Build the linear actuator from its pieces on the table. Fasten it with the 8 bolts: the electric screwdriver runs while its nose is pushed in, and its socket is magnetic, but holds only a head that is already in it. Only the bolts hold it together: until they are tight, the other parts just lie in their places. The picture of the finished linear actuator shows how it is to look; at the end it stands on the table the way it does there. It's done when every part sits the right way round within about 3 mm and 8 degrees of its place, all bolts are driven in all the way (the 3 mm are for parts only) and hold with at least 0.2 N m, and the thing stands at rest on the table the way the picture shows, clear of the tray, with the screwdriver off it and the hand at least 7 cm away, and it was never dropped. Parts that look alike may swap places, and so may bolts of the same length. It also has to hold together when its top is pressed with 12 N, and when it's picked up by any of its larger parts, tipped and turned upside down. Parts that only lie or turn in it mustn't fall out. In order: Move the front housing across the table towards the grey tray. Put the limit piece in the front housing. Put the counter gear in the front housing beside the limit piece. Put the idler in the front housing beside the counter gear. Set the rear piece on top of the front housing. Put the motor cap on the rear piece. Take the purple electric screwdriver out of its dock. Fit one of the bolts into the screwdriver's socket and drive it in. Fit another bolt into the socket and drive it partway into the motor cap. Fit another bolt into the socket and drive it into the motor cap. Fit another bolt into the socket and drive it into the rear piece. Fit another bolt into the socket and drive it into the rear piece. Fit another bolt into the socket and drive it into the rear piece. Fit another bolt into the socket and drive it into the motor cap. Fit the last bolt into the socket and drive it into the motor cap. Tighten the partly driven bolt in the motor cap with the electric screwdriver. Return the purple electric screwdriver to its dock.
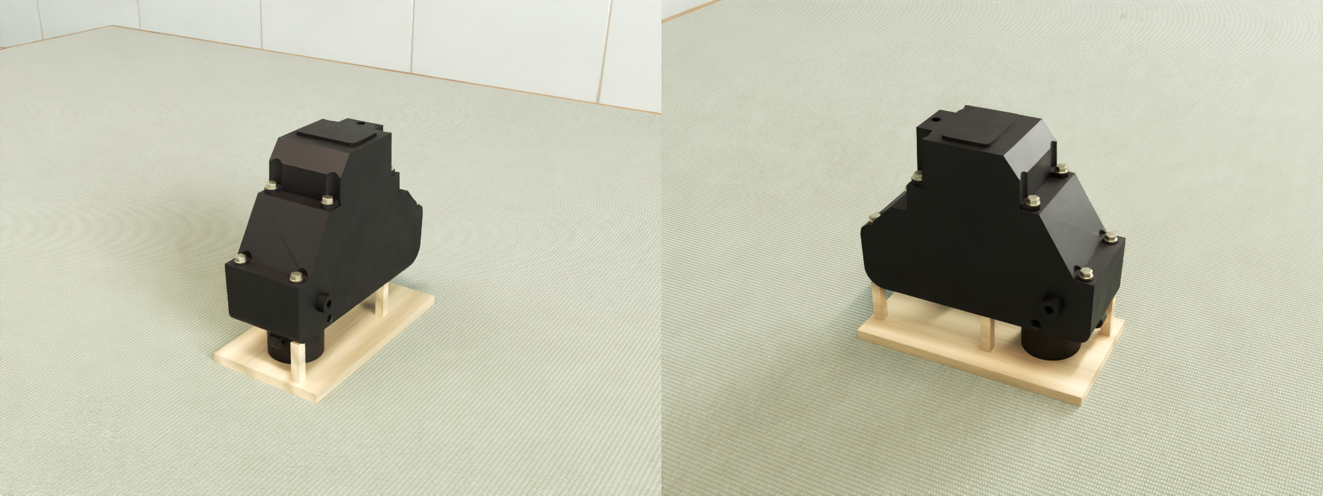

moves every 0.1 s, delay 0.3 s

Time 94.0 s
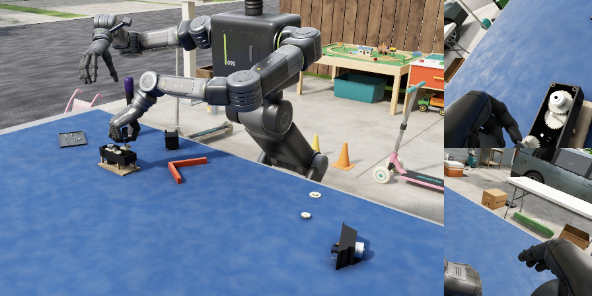C521 R402586627525591466457479412096t515488623i521606624m504606625r487607622l472604602e406579737 L418636606500600500598500522000t518464606i519447608m506456566r490458559l479460553e513583575

hold
hold
hold
hold
hold
hold
hold
hold
L501499500
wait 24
L501499500500498501500
L501500500500496502500
L502503500499492504500
L503505500499489505500
L503507501499490505500
L502507500499493503500
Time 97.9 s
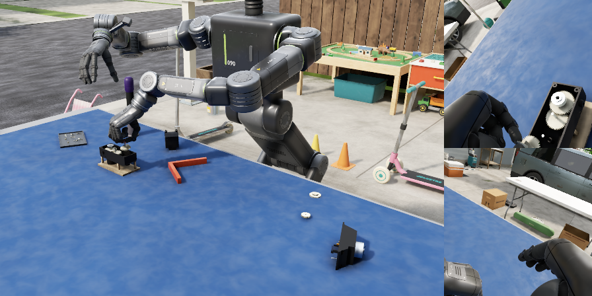C521 R402586627525591466457479412096t515488623i521606624m504606625r487607622l472604602e406579737 L418636606499600500597501525000t518464606i519447608m506456566r490458559l479460553e513583575

L502508500
L502508500
L502508500
L502507499
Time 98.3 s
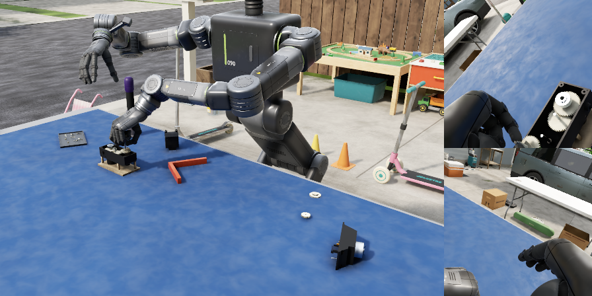C521 R402586627525591466457479412096t515488623i521606624m504606625r487607622l472604602e406579737 L418639606493600499593507537000t518464606i519447608m506456566r490458559l479460553e514587576

L502504500
hold
L501499500
L501499500
